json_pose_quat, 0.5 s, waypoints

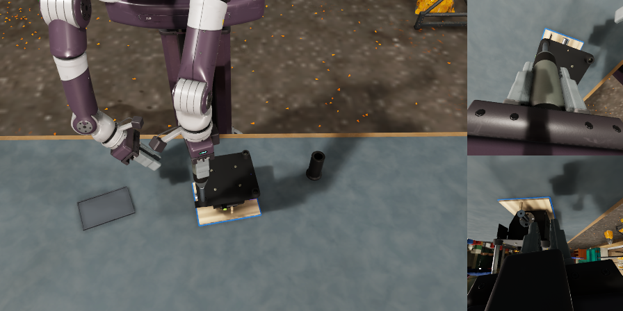R 436 -95 117, 7 65 -75, -98 -11 -19, 18. L 561 45 273, 2 0 -100, -95 -31 -2, 35. Base. Camera 1145 117 1101, -59 1 -81, 2 100 -1
{"right": {"position": [0.436, -0.095, 0.117], "rotation": [0.291, -0.721, 0.598, 0.194], "gripper": 0.018}, "left": {"position": [0.561, 0.045, 0.273], "rotation": [0.004, -0.808, 0.589, -0.009], "gripper": 0.035}, "base": [0.000, 0.000, 0.000]}

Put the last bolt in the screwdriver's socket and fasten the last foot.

{"right": {"position": [0.437, -0.095, 0.117]}, "left": {"position": [0.562, 0.045, 0.269], "rotation": [0.006, -0.808, 0.589, -0.011], "gripper": 0.026}}
